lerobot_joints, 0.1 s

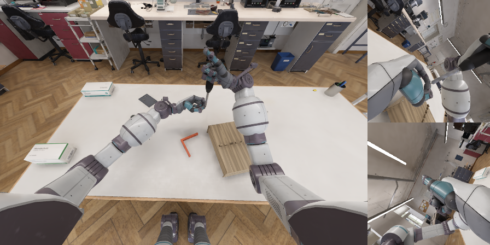R joints 36 17 -9 96 132 -86 30, 538 -74 486, -80 53 29, 58 79 17, 0, tips 86 116 98, 31 47 92, 7 37 75. L joints 38 27 -45 91 124 -41 8, 598 -113 253, -47 -88 4, -88 47 4, 0, tips 25 -50 133, 28 -66 135, 9 -56 79. Torso joints 553. Base. Camera 123 1 763, 59 1 -81, 2 -100 0
{"right_j1.pos": 35.7, "right_j2.pos": 17.1, "right_j3.pos": -9.2, "right_j4.pos": 96.3, "right_j5.pos": 131.8, "right_j6.pos": -85.7, "right_j7.pos": 30.3, "right_grip.pos": 0, "right_thumb_x.pos": 86.4, "right_thumb_y.pos": 116.1, "right_thumb_z.pos": 97.9, "right_index_x.pos": 31.4, "right_index_y.pos": 46.9, "right_index_z.pos": 91.8, "right_middle_x.pos": 7.1, "right_middle_y.pos": 37.3, "right_middle_z.pos": 75.4, "left_j1.pos": 38.1, "left_j2.pos": 26.6, "left_j3.pos": -44.7, "left_j4.pos": 91.2, "left_j5.pos": 123.9, "left_j6.pos": -41.2, "left_j7.pos": 8.3, "left_grip.pos": 0, "left_thumb_x.pos": 24.5, "left_thumb_y.pos": -50.0, "left_thumb_z.pos": 133.3, "left_index_x.pos": 27.7, "left_index_y.pos": -65.6, "left_index_z.pos": 135.4, "left_middle_x.pos": 9.0, "left_middle_y.pos": -55.5, "left_middle_z.pos": 78.8, "t1.pos": 552.9, "forward.pos": 0.0, "left.pos": 0.0, "turn_left.pos": 0.0}

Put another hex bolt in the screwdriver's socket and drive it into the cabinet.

{"right_j1.pos": 35.9, "right_j2.pos": 17.2, "right_j3.pos": -9.2, "right_j4.pos": 96.4, "right_j5.pos": 131.7, "right_j6.pos": -85.9, "right_j7.pos": 30.1, "right_grip.pos": 0, "right_thumb_x.pos": 83.0, "right_thumb_y.pos": 118.4, "right_thumb_z.pos": 98.7, "right_index_x.pos": 31.0, "right_index_y.pos": 47.4, "right_index_z.pos": 87.1, "right_middle_x.pos": 7.7, "right_middle_y.pos": 41.0, "right_middle_z.pos": 72.5, "left_j1.pos": 37.6, "left_j2.pos": 26.1, "left_j3.pos": -44.4, "left_j4.pos": 90.4, "left_j5.pos": 124.0, "left_j6.pos": -41.7, "left_j7.pos": 7.4, "left_grip.pos": 0, "left_thumb_x.pos": 25.2, "left_thumb_y.pos": -55.2, "left_thumb_z.pos": 130.1, "left_index_x.pos": 28.0, "left_index_y.pos": -64.0, "left_index_z.pos": 134.3, "left_middle_x.pos": 8.9, "left_middle_y.pos": -55.3, "left_middle_z.pos": 78.4, "t1.pos": 553.0, "forward.pos": 0.0, "left.pos": 0.0, "turn_left.pos": 0.0}
